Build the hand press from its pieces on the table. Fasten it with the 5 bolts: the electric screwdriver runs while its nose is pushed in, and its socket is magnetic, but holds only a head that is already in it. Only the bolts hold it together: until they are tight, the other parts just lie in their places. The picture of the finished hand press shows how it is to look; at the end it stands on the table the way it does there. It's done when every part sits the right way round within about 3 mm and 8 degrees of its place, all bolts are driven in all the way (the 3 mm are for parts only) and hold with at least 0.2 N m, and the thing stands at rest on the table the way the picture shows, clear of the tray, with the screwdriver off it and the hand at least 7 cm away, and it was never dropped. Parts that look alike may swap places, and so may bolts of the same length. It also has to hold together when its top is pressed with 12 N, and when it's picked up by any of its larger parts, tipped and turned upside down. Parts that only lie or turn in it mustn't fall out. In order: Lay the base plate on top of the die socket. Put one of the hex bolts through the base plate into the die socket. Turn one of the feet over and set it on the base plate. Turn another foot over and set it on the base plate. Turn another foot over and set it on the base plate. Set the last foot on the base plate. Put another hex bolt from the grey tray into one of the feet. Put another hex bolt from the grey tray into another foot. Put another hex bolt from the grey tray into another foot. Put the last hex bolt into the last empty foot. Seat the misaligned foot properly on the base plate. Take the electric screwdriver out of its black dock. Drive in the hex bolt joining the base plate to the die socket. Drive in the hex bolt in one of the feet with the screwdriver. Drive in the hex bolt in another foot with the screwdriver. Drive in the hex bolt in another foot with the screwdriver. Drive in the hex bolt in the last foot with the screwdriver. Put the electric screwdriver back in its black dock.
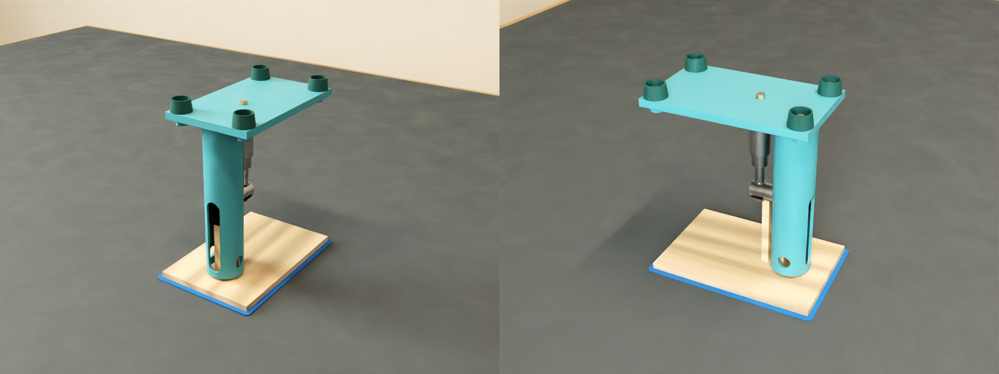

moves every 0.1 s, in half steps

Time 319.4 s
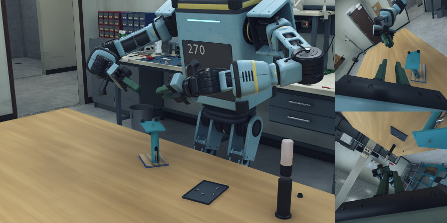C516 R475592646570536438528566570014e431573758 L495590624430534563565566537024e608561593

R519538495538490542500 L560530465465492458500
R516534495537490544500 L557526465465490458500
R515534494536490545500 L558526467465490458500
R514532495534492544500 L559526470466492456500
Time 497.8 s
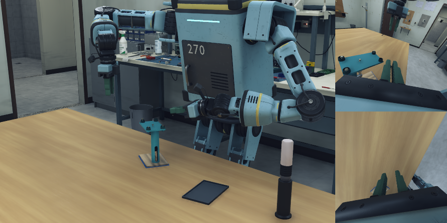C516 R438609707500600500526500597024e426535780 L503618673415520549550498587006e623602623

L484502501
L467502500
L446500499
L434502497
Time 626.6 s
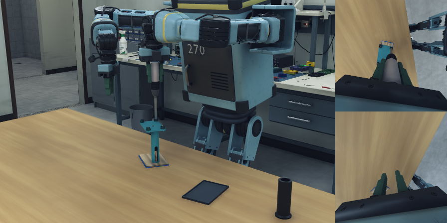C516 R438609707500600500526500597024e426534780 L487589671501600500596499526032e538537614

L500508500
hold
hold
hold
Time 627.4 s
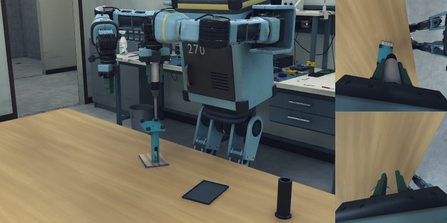C516 R438608707500600500526500597024e426534780 L487589672501600500596499526032e538537614

hold
L501508498
hold
hold
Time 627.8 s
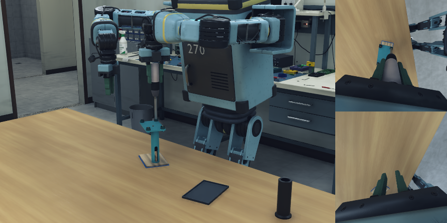C516 R438608707500600500526500597024e426534780 L487589671501600500596499526032e538537614

hold
L500508500
hold
hold
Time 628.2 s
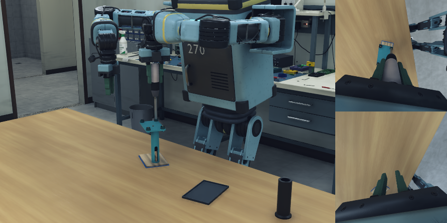C516 R438608707500600500526500597024e426534780 L487590672501600500596499526032e538537614

hold
hold
hold
L500508500
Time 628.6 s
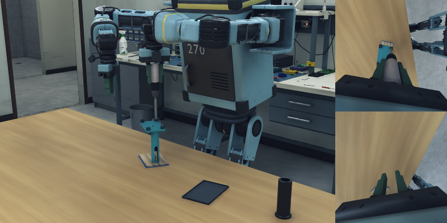C516 R438608707500600500526500597024e426534780 L487590672501600500596499526032e538537614

hold
hold
L501508498
hold
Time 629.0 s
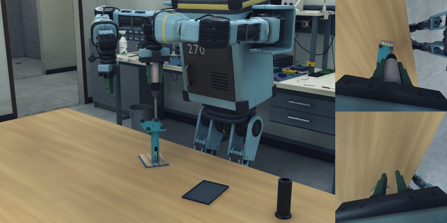C516 R438608707500600500526500597024e426534780 L487590672501600500596499526032e538537614

hold
hold
L500508500
hold
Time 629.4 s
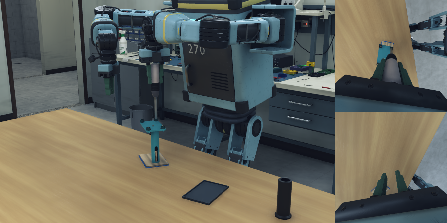C516 R438608707500600500526500597024e426534780 L487590671501600500597499526032e538537614

hold
hold
hold
hold
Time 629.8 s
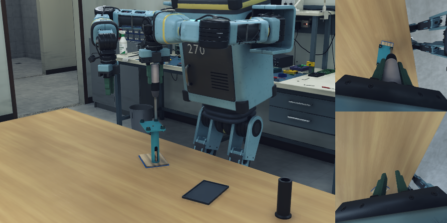C516 R438608707500600500526500597024e426534780 L487590672501600500596499526032e538537614

hold
hold
hold
hold
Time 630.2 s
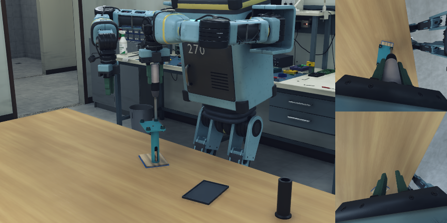C516 R438608707500600500526500597024e426534780 L487590672501600500596499526032e538537614

hold
hold
hold
hold
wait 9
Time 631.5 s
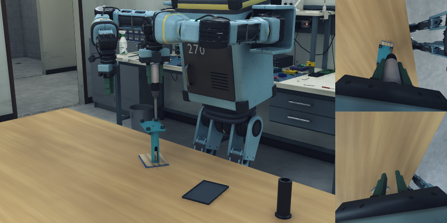C516 R438608707500600500526500597024e426534780 L487590672501600500597499526032e538537614

hold
hold
hold
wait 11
L501504498
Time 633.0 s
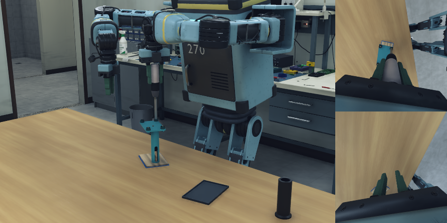C516 R438608707500600500526500597024e426534780 L487590672501600500597499526032e538537614

L501494498
L501482498
L500468500
L502454491
